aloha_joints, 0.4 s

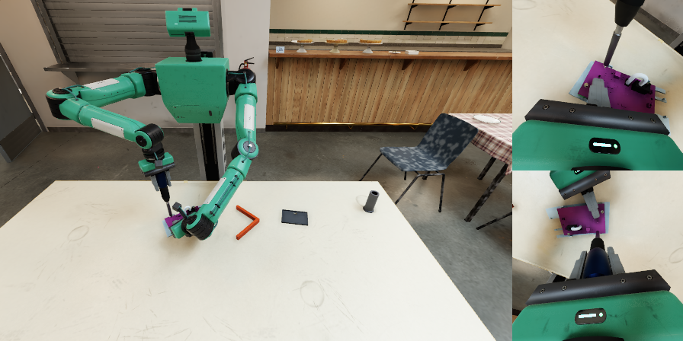R joints 92 24 -101 97 -90 79 33, 581 -52 946, 3 2 -100, 65 -76 0, 37. L joints 59 4 -65 32 111 -93 70, 633 -15 790, -54 -66 -52, -77 64 0, 0. Torso joints 649. Base. Camera 1297 309 1510, -83 0 -56, -1 100 1
[1.026, 0.073, -1.133, 0.561, 1.939, -1.629, 1.213, 0.00, 1.610, 0.425, -1.758, 1.694, -1.579, 1.373, 0.567, 0.34, 0.649, 0.000, 0.000, 0.000]

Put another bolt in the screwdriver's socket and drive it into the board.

[1.024, 0.072, -1.138, 0.558, 1.932, -1.624, 1.213, 0.00, 1.605, 0.422, -1.761, 1.692, -1.586, 1.370, 0.570, 0.00, 0.649, 0.000, 0.000, 0.000]
